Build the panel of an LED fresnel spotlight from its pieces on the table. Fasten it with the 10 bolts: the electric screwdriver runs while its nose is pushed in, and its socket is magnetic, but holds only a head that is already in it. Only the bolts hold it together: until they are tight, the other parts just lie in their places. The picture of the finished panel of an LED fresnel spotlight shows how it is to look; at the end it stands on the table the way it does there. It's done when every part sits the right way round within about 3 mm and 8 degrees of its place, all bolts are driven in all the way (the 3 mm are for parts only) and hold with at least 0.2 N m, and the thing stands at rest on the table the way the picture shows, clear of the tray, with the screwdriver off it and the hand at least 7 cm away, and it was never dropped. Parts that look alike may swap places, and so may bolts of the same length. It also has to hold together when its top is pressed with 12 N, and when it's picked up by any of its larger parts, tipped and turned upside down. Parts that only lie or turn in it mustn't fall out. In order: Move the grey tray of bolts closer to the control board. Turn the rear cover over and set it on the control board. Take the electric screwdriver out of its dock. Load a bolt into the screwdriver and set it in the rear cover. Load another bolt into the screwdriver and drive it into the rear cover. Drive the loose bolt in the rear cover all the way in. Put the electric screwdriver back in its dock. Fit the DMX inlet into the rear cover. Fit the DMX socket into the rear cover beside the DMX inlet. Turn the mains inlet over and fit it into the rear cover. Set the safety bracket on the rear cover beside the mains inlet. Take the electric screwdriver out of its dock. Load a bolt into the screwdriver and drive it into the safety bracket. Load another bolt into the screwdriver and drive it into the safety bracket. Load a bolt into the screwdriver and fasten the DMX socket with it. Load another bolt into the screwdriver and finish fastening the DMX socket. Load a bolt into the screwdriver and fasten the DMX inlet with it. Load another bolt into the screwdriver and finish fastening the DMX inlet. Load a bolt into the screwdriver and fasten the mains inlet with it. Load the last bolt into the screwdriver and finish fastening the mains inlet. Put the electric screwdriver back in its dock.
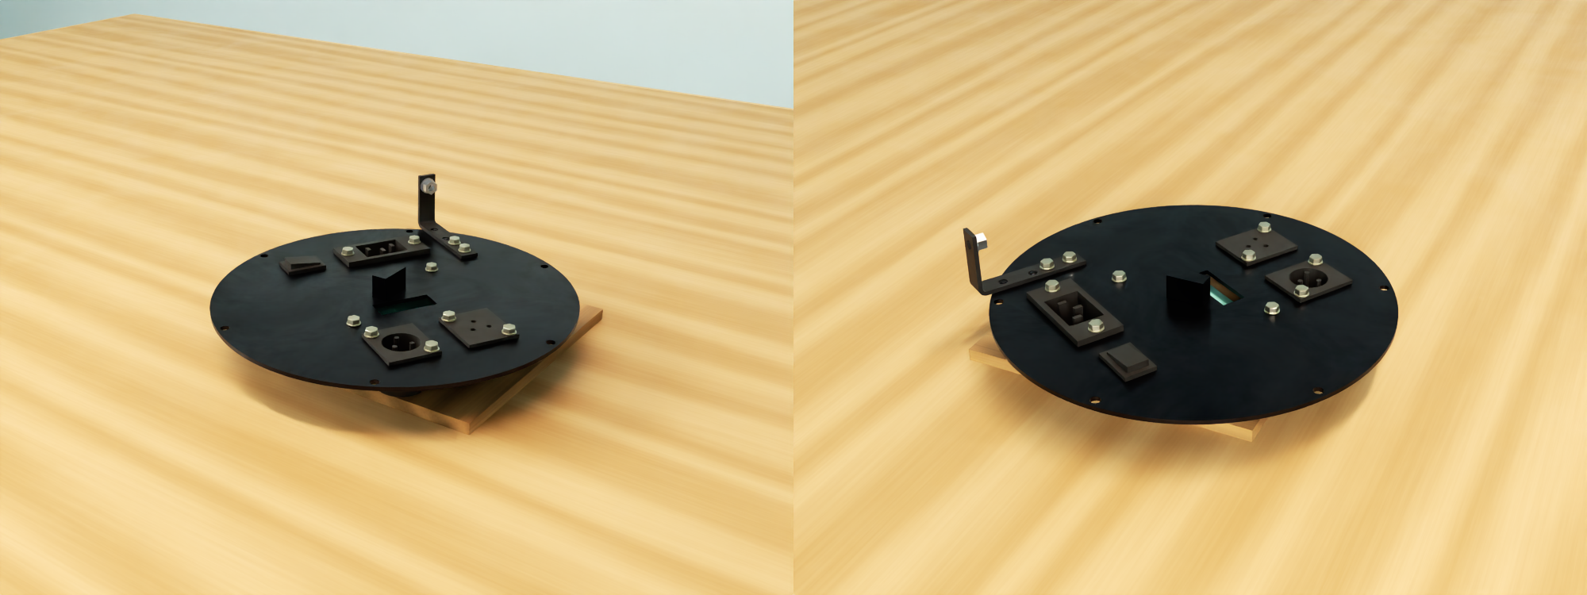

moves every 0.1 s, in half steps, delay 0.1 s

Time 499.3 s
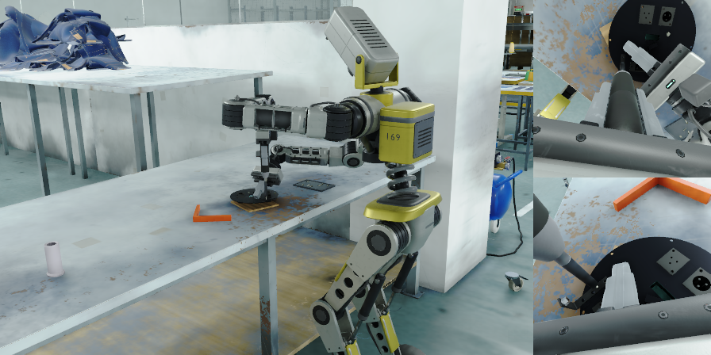C515 R487650728459557429413500550000e581619759 L497618726501600501514499599030e476561657

L494500503
L494500497
L498500496
L504500498
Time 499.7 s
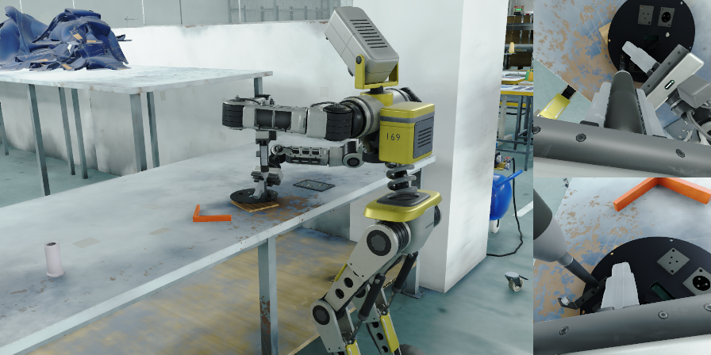C515 R487650728459557429413500550000e581619759 L497618726501600501514499599030e476561657

L504498502
L500498504
L494498503
L496500498
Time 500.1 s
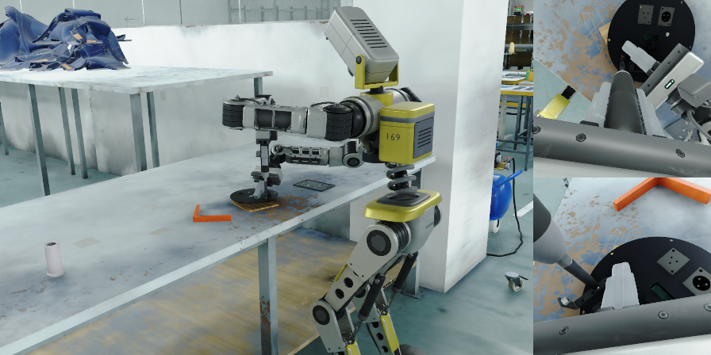C515 R487650728459557429413500550000e581619759 L497618727501600501514499599030e477561657

L501500494
L502498496
L502498502
hold
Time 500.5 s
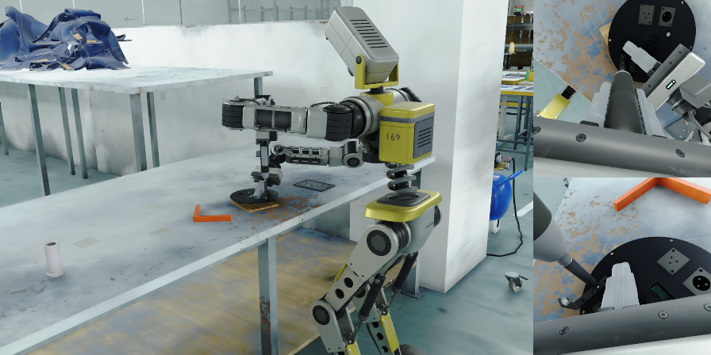C515 R487650728459557429413500550000e581619759 L497618726501600501514499599030e476561656

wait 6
L500500500
hold
L500502500
hold
